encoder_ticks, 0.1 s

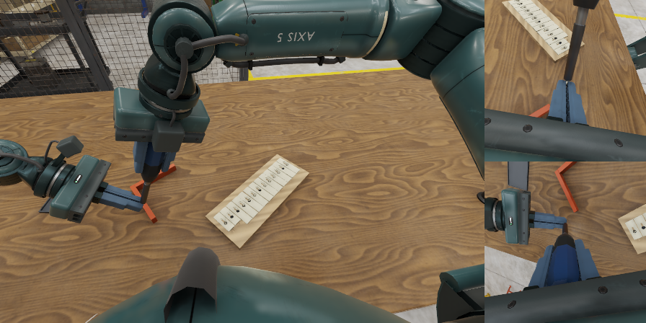R joints 105 16 -89 107 -79 66 -102, 367 91 231, 6 42 -91, 26 -88 -39, 29. L joints 63 68 -75 112 -52 59 -77, 378 158 112, -12 -80 -59, -98 17 -4, 2. Torso joints 313. Base. Camera 109 -13 482, 68 -12 -72, -17 -99 0
3246,2233,1039,3269,1150,2802,884,29,2764,2827,1193,3317,1455,2723,1178,2,313,0,0,2048

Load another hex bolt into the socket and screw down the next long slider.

3246,2233,1039,3270,1151,2801,884,0,2763,2824,1193,3320,1453,2719,1181,0,313,0,0,2048
